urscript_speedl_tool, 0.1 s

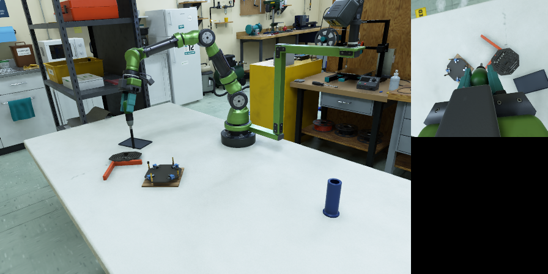R -342 337 1158, -18 90 -40, -72 16 68, 36. Camera 590, -2 38 92, 100 6 0

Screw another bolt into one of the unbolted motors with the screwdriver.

speedl(in_tool([-0.037, 0.142, 0.041, -0.21, -0.03, 0.27]), a=5)
rq_move(255)
